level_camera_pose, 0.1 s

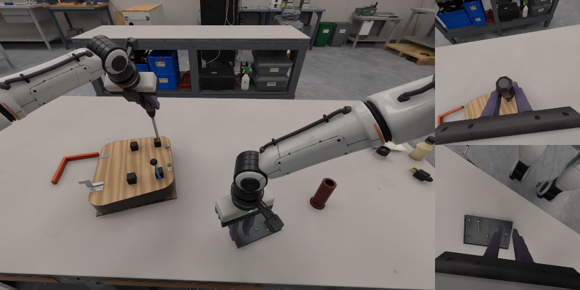R 61 536 246, -1 100 0, -93 -1 -36, 28. L -230 331 592, 2 80 60, 100 0 -3, 31. Base. Camera 578, 0 66 76, 100 0 0
R515634311499600500407499464028 L443583398502580560600500497031 B500500500

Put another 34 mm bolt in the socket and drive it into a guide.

R516635312496600498407495464010 L443585398502580560600500497021
